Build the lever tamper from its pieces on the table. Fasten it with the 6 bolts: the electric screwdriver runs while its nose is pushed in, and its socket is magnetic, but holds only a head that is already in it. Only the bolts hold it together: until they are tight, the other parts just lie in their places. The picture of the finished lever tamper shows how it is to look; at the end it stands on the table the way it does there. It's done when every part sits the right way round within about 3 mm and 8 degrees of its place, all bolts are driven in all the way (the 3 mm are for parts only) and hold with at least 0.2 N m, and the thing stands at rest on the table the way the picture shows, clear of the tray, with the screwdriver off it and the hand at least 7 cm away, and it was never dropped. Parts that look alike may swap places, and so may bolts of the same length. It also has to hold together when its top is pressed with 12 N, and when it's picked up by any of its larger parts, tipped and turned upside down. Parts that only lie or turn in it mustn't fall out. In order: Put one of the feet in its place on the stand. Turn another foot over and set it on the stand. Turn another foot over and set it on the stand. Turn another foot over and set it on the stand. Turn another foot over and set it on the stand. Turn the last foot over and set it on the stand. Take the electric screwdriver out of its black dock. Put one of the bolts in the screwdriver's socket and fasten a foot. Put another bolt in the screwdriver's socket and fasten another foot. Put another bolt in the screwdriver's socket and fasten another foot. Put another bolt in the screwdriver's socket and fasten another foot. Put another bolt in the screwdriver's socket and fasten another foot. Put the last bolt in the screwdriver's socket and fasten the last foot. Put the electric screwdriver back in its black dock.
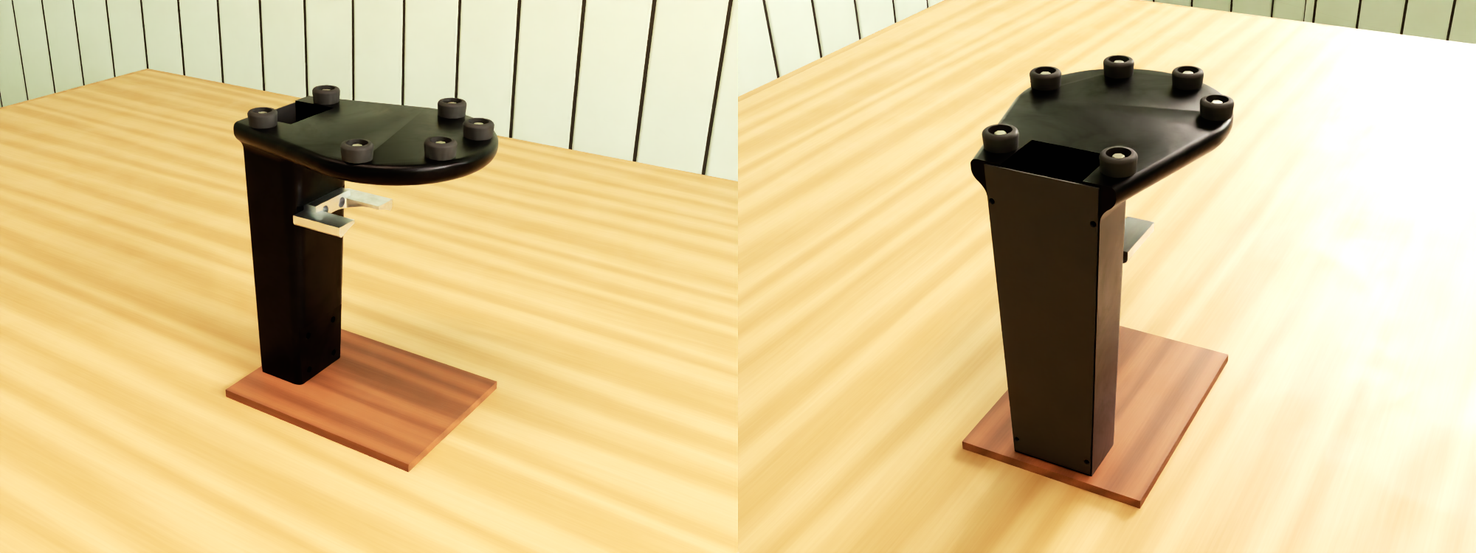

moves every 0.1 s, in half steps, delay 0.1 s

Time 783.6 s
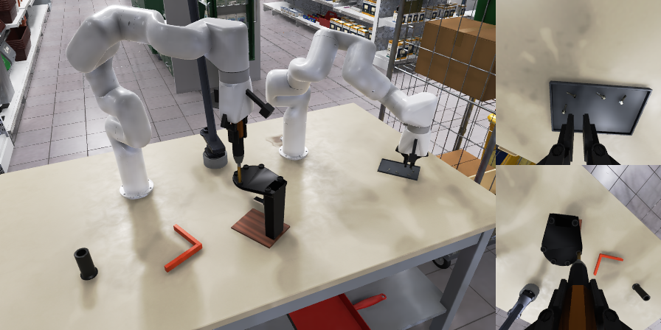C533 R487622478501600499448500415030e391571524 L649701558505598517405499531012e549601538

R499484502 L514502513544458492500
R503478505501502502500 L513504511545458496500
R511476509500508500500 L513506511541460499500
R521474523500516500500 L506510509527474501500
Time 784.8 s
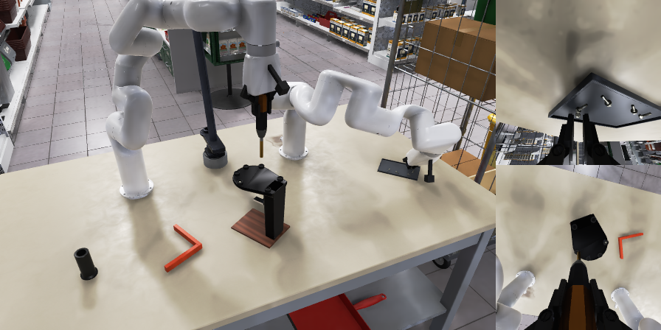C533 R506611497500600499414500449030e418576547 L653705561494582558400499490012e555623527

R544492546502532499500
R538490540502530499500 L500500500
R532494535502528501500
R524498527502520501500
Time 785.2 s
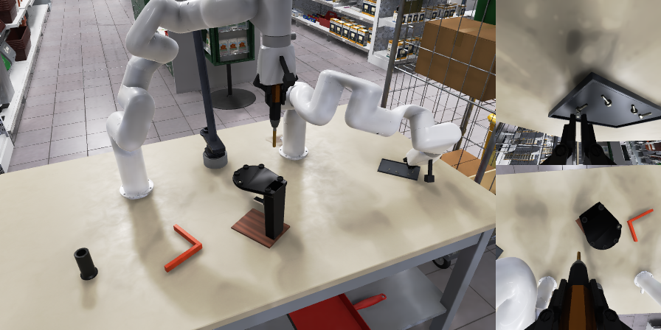C533 R516609507500600500404500472030e428582548 L653705561494582558400500490007e555623527

R517500516502512499500 L500500500500500500497
hold
hold
hold
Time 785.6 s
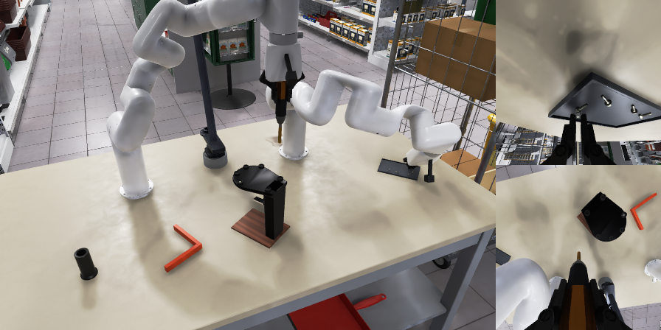C533 R520609511500600502401500483030e431585548 L653705561494582558400500490006e555623527

hold
hold
R500498500
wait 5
L500496500
L500492500500498500500
L499488498500486500500
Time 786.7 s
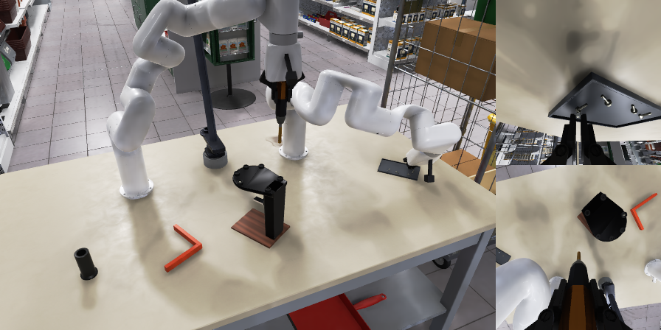C533 R520609511500600502402500483030e431585548 L653705561494582558400499490006e555623527

L497490495500474500500
L497492495500462500500
L494498491500452500500e550512509
L492500494500448500500
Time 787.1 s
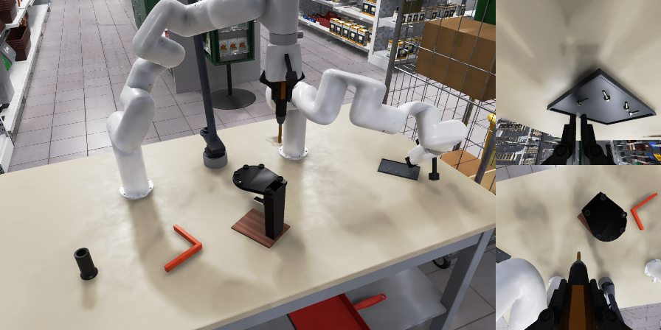C533 R520609511500600502402500483030e431585548 L652703560484582556404500473006e559623529

L491504490499452502500
L496508493499468502500
L499512496500486500500
L499510496500494500500
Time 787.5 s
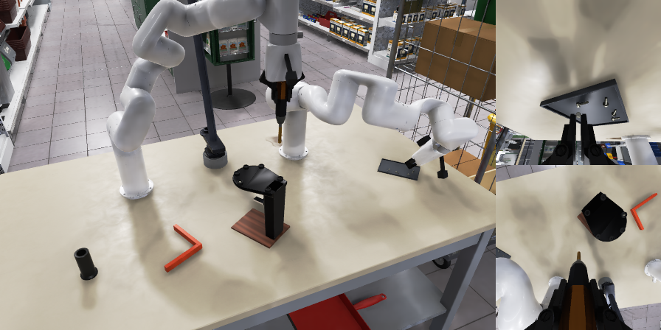C533 R520609511500600502402500483030e431585548 L651703559467582548418500443006e569625531

L498506501
hold
L500502500500502500506
hold
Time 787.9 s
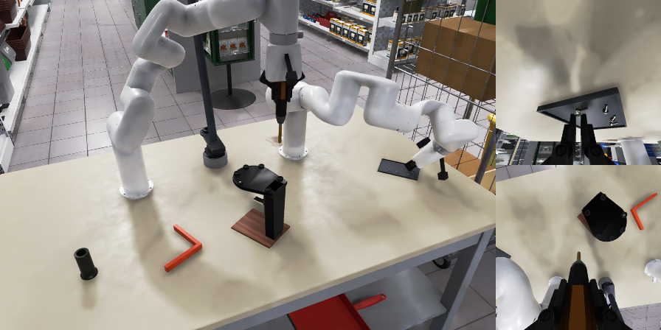C533 R520609511500600502402500483030e431585548 L651705558466582547419500441006e570626531

L500500500500500500500
hold
hold
hold
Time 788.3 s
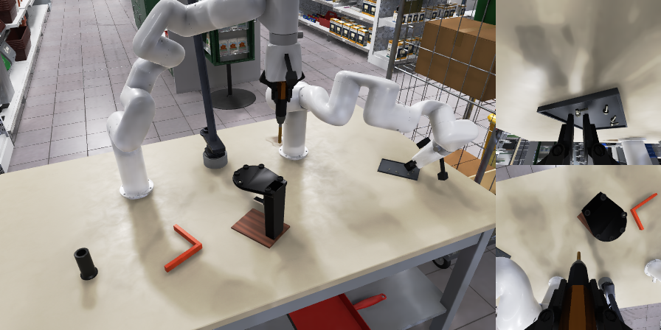C533 R520609511500600502402500483030e431585548 L651705558466582547419500442013e570626531

hold
L500494500
L500490500498500499497
L503484497485500490507
L506482492470500479500
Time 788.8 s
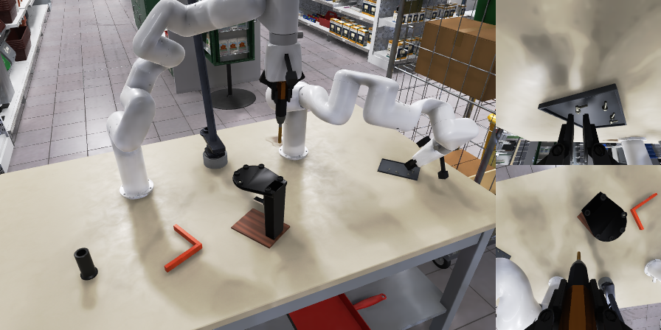C533 R520609511500600502402500483030e431585548 L651704558467583545419500442010e569625531

L511486487451500466500e441438504
L510496483441500458500
L509498487448500462500
L506498492466500472500
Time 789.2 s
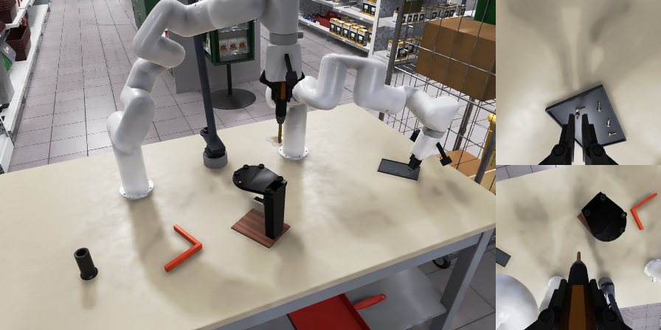C533 R520609511500600502402500483030e431585548 L653701555490599512419499442009e559612533

L501500496482500486500
hold
L500500500499500498500
hold
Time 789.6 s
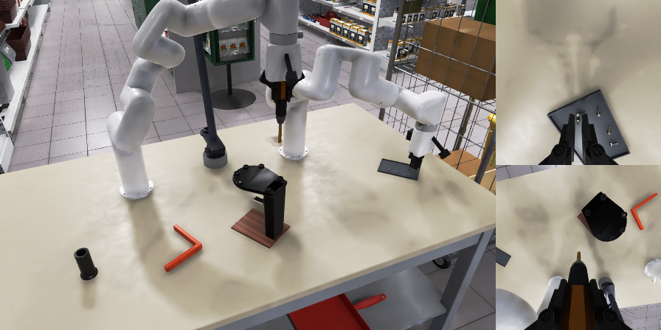C533 R520609511500600502402500482030e431585548 L654701555499600500419499442009e555606535

hold
hold
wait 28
L498502507
L495504514
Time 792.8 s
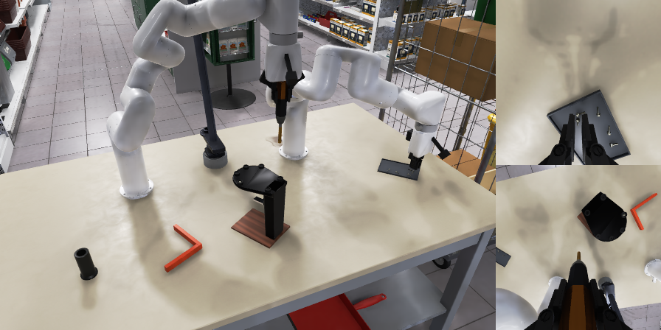C533 R520609511500600502402500483030e431585548 L654701555500600501419500442009e555606535

L489506520500502500500
L483508523500504500500
L483510523
L487510520500502500500
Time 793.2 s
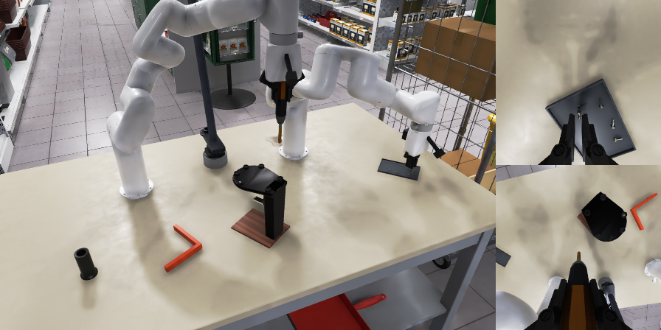C533 R520609511500600502402500483030e431585548 L651703560500600501418500443009e554605535

L493512512
L495516505
L498516501e502510493
L500512500
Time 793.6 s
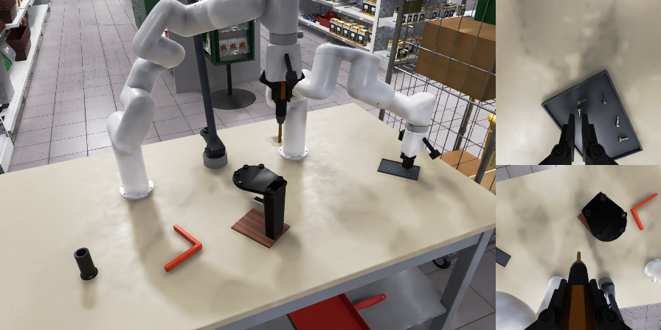C533 R520609511500600502402500483030e431585548 L649706561499600501417500444009e554605535

L500506500
L500504500
L500504500
L500504500500500500495
L500504500500500500495
L500504500500500500495
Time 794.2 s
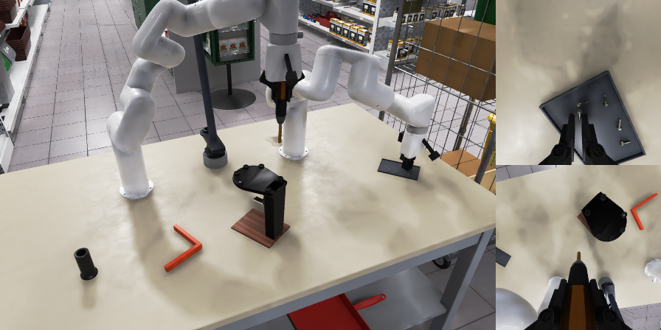C533 R520609511500600502402500483030e431585548 L649707561500600500417500444009e555606535

hold
L500498500
hold
L500504500
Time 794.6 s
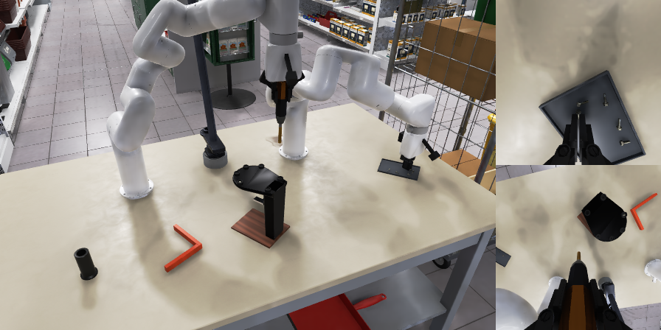C533 R520609511500600502402500483030e431585548 L649707561500600500417500444002e555606535

L500504500
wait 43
L498498501
L498494501
L496482499501502502500
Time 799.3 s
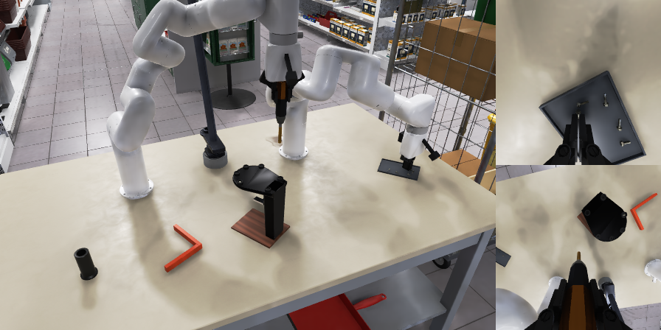C533 R520609511500600502402500483030e431585548 L649707561500600500417500444002e554606535

L493472496499504502500
L478466489496510507500
L462468483493518514500
L441466474489526520500e479466520
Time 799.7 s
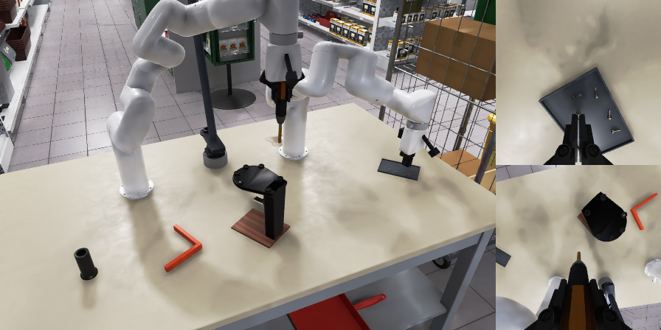C533 R520609511500600502402500483030e431585548 L647702560497600499415497447002e552603537

L421466469486532526500
L411470464483538529500
L405470463479540530500
L403470462477538529500
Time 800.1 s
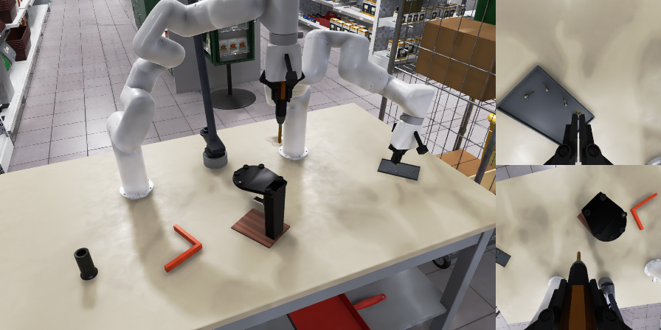C533 R520609511500600502402500483030e431585548 L631694554479597492407477470002e547594543

L402468458474538528500e480460543
L402468460472536528500
L409468462472534526500
L408466465467534525500
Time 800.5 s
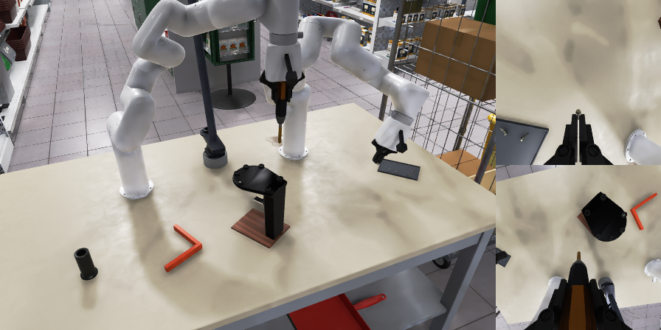C533 R520609511500600502402500483030e431585548 L610688545457589484410456502002e542585552

L401466463466534526500
L403464464463530524500e495472549
L402462460461530525500
L405462462459528524500
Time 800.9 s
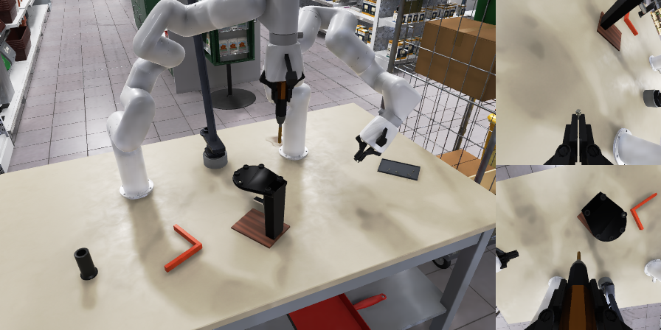C533 R520609511500600502402500483030e431585548 L590681537437574476423447535002e540578564

L407462463456526522500
L411464468458522522500
L407466469458520522500
L407468469456518520500
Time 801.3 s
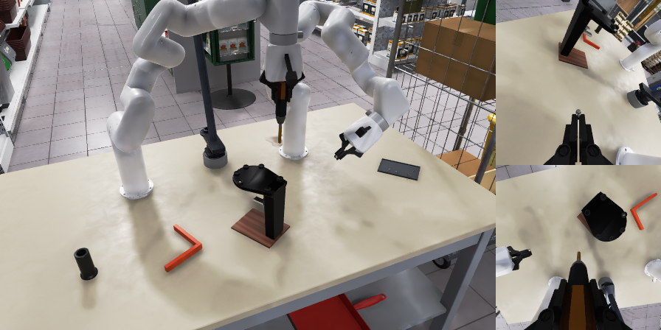C533 R520609511500600502402500483030e431585548 L570673530422554470442451565002e539574573

L409468469453518519500
L406468467451514519500
L408470465451510519500
L410468464453508519500
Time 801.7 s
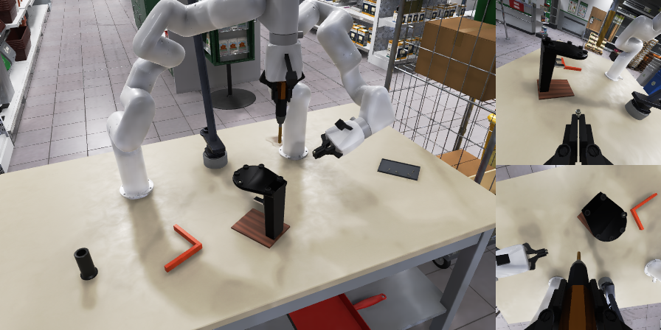C533 R520609511500600502402500483030e431585548 L549666523411531466457470585002e538572577

L418466466457506516500
L432472471466504513500e512496515
L439480475474502511500
L453486480485498506500
